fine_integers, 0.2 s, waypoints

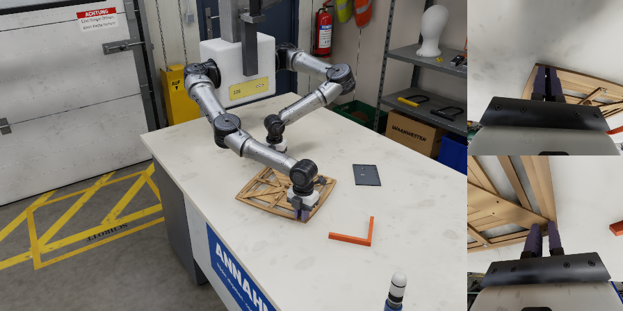R 702 -173 26, 0 0 -100, 93 36 0, 14. L 356 -48 25, 0 0 -100, 81 59 0, 5. Base. Camera 1524 -851 896, -77 40 -51, 49 87 -6
70155,-17319,2588,17802,25883,-28,1445,35611,-4825,2521,-14270,-27961,-67,520,0,0,0

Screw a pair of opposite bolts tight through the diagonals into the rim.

70172,-17294,2587,10947,29439,-29,1445,35611,-4825,2571,-14283,-27953,-64,1423,-4,0,1
